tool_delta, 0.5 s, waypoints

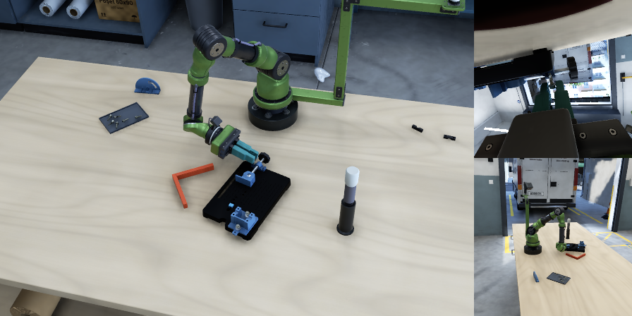R -16 1224 1257, 84 21 -51, 52 -2 85, 11. Camera 1287, -4 70 71, 100 5 0

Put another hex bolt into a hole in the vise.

R503499501500500500489
